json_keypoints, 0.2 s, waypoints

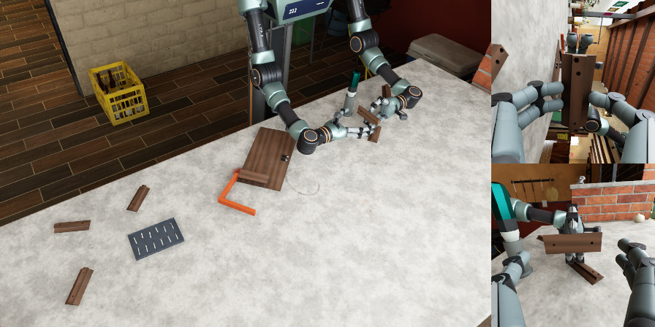R 543 -59 96, 1 100 0, 100 -1 0, 118, tips 0 -68 146, 12 67 147, -12 67 147. L 545 -7 89, 0 -100 0, 0 0 100, 30, tips 0 27 130, 12 -19 131, -12 -19 131. Base. Camera 1258 -1000 964, -60 38 -70, 53 85 0
{"right": {"points": [542.1, -179.5, 95.6, 474.2, -58.9, 95.5, 611.9, -60.1, 95.5], "thumb": [0.0, -68.1, 145.7], "index": [11.5, 66.6, 147.0], "middle": [-11.5, 66.8, 146.8]}, "left": {"points": [545.0, 112.6, 89.6, 545.1, -7.5, 114.1, 545.0, -7.4, 64.6], "thumb": [0.0, 27.3, 130.4], "index": [11.5, -19.3, 131.3], "middle": [-11.5, -19.4, 131.3]}, "base": [0.0, 0.0, 0.000]}

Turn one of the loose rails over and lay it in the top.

{"right": {"points": [542.3, -173.8, 94.9, 474.1, -53.2, 94.7, 612.4, -54.3, 94.7], "index": [11.5, 67.0, 147.0], "middle": [-11.5, 66.6, 146.7]}, "left": {"points": [545.1, 112.8, 89.8, 545.2, -7.3, 107.0, 545.2, -7.2, 71.9], "thumb": [0.0, 16.6, 125.4], "index": [11.5, -11.4, 127.1], "middle": [-11.5, -11.5, 127.1]}, "base": [0.0, -0.2, 0.000]}
